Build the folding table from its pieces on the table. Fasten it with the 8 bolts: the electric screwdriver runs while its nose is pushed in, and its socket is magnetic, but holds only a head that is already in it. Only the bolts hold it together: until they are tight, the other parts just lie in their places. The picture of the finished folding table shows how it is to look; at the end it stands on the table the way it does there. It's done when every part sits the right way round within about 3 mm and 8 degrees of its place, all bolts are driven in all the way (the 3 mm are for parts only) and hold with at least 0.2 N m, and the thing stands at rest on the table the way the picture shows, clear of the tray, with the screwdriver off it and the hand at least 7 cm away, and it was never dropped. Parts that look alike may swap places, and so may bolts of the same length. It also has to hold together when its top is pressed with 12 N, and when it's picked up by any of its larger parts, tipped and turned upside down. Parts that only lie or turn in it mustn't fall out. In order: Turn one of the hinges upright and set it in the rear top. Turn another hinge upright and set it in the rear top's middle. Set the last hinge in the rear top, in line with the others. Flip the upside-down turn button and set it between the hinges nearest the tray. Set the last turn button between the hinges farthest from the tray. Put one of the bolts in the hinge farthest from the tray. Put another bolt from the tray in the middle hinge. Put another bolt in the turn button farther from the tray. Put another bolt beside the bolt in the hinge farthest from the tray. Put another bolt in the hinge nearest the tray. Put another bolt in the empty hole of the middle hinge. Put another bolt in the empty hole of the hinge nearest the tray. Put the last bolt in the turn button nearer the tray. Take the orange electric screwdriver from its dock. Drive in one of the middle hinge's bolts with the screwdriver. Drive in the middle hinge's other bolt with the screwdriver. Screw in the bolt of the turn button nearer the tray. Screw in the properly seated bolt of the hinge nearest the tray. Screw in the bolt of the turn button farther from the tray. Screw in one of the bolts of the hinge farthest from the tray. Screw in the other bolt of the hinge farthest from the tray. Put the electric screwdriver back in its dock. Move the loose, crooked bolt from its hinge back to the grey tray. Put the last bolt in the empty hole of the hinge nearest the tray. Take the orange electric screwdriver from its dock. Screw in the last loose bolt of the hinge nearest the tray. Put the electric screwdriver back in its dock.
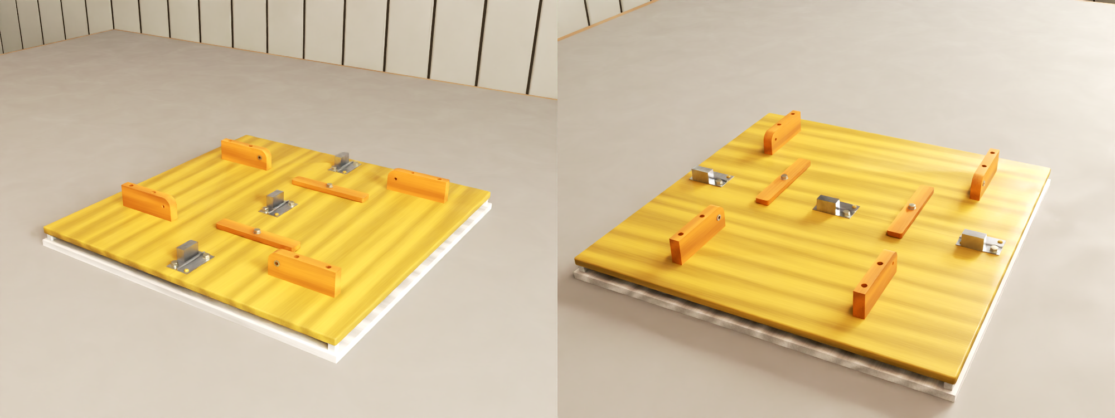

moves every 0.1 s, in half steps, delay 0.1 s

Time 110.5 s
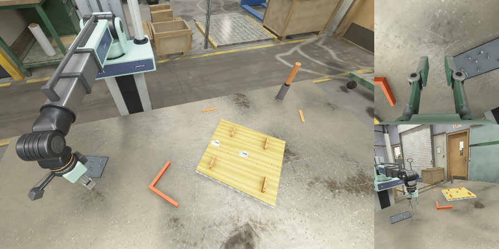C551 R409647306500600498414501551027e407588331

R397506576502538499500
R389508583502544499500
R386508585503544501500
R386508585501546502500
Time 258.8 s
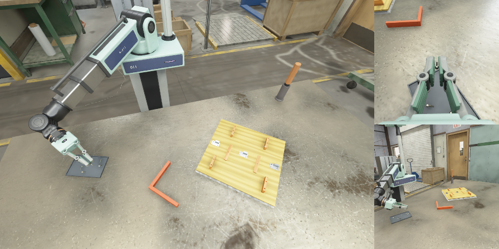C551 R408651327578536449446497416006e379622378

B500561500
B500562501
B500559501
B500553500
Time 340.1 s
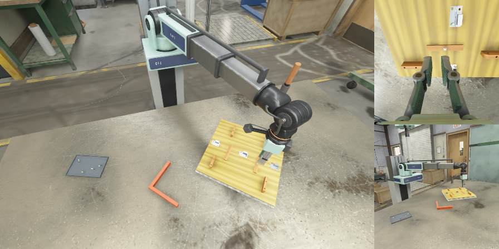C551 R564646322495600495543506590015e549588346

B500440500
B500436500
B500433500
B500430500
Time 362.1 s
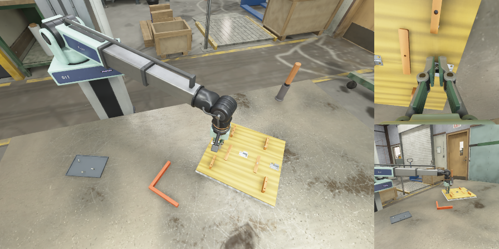C551 R533661350505600500404504528006e508601362

hold
R500500500500500500509
hold
hold
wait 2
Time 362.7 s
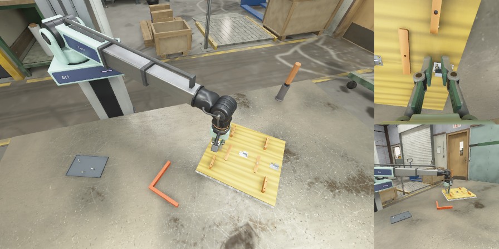C551 R533661350505600500404504528015e508601362

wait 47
R500498500
R500496500
R500490500
R500484500
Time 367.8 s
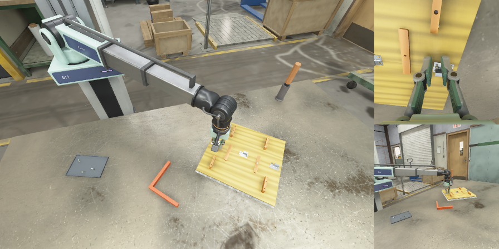C551 R533661350505600500404504528015e508601362

R496478498500502500500
R486472497501506502500
R468470495501516502508
R442472492501530502500
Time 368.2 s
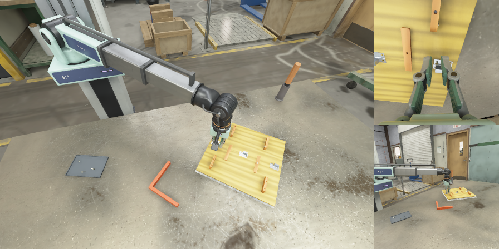C551 R532657349504600500405504529015e507597362

R416478488501546502500
R391484482503560501500
R373488477504568502500
R363490476504574502500
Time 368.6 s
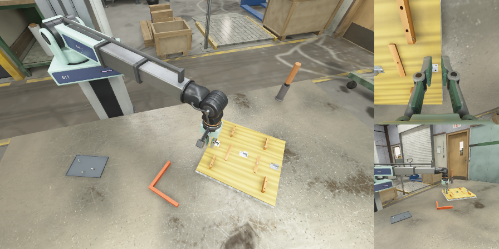C551 R518654347504600500415503553016e492594360

R361492476502576503500
R358494475502576503500
R357496473502576503500
R357498473502576503500
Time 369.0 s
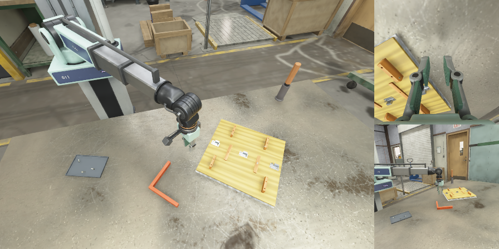C551 R496652342503600500444501583023e471593358

R359500474501576502500
R359500474501576502500
R359500474501576502500
R359500474502576503500
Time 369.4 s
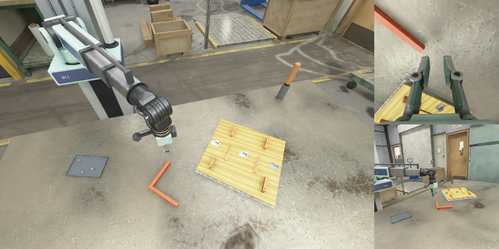C551 R473652338502600500483500599023e450593356

R359502474502578503500
R359502477502578503500
R359504477500576504500
R359504477499576503500
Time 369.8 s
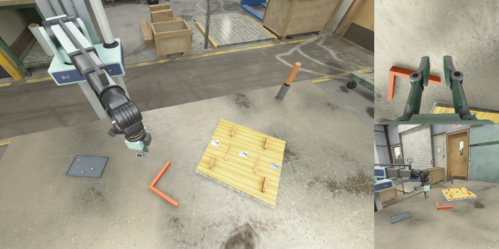C551 R450653333501600501526499597023e431593353

R361506476499576503500
R361506476501576502500
R361508476502576503500
R361508476502576503500
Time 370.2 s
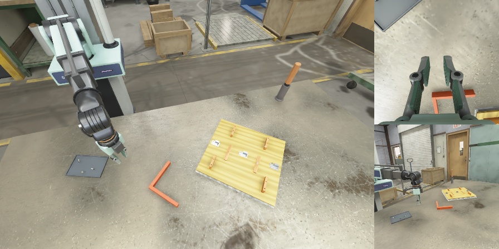C551 R427653329501600501564499577023e411594351

R361510476499576503500
R363512476499574503500
R372516478499570503500
R390520481499558503500
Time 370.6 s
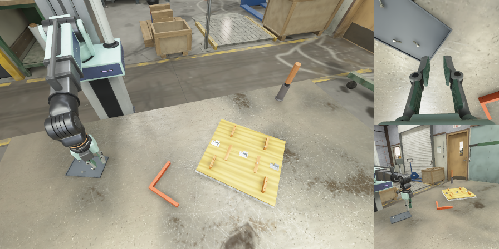C551 R404655325500600501590500544023e393595349

R414526484499546503500
R444528491499530503500
R468528495
R486522497500508500500
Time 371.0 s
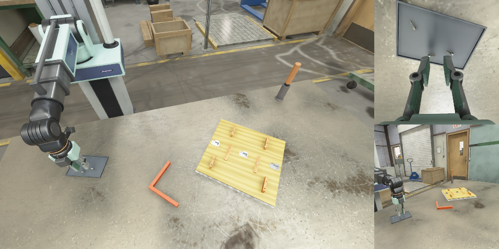C551 R391659323499600501598501521023e384599348

R496516498
R500508500
hold
hold
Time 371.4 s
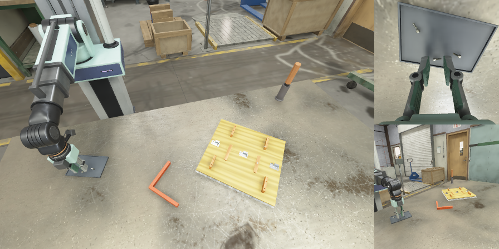C551 R390662323499600501598501519023e383600348

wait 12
R500500500500500500496
R500504500
R500508500500502500500
R500512500
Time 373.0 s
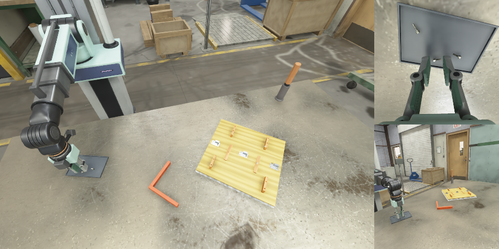C551 R390662323499600501598501518019e383601348

R501514502500504500500
R501514502
R501512502
R500508500
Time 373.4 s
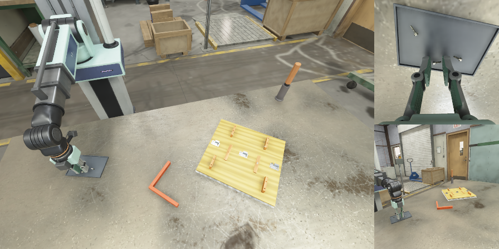C551 R390664323499600501599501517019e384603348

hold
R500502500
R500502500
R500504500
hold
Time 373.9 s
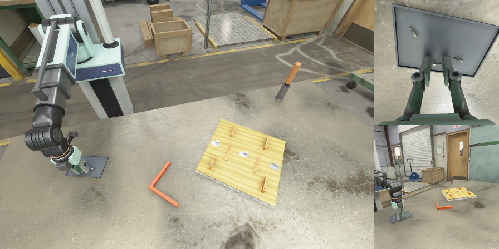C551 R390665323499600501599501517019e384603348

R500504500
hold
R500504500
hold
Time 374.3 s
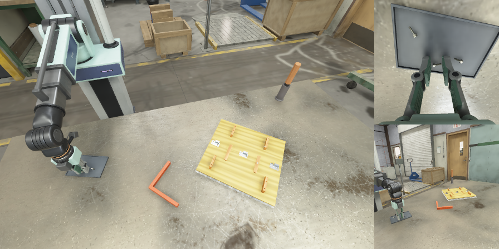C551 R390666323499600501599501517019e384604348

R500504500
R500500500
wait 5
R500500500500500500490
R500500500500500500490
R500500500500500500490
hold
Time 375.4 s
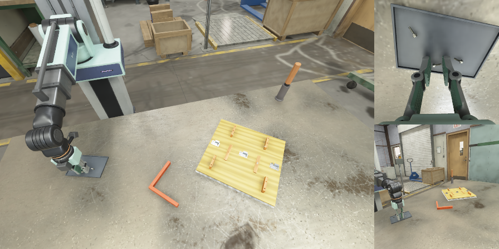C551 R390666323499600501599501517015e384604348

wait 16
R500498500
R500496500
R500490500
R500484500
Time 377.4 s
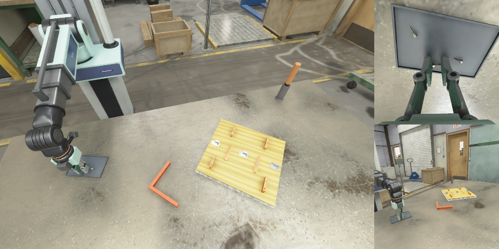C551 R390665323499600501599501517014e384603348

R499482506
R498482511
R496488517
R496496517
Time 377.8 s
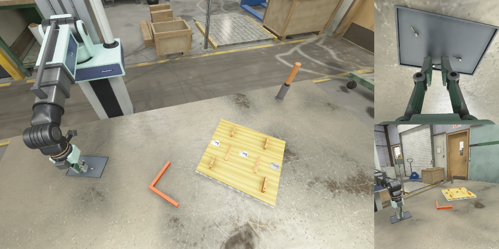C551 R390663324499600501599501517014e383601349

R498506516
R498512511
R499516506
R499516503
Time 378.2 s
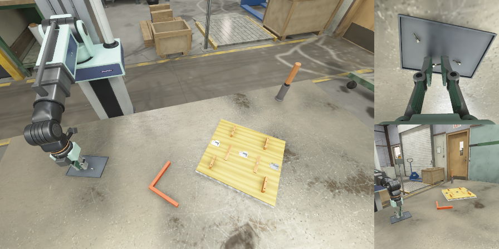C551 R389663326499600501599501517014e383602351

R500514500
R500510500500500500515
R500506500500500500506
hold
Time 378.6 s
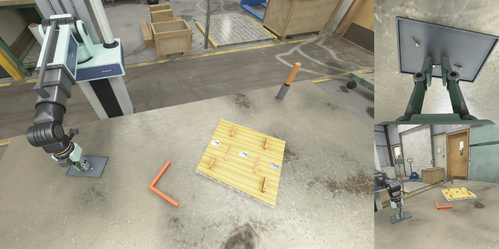C551 R389666326499600501599501517020e383603351

hold
hold
hold
hold
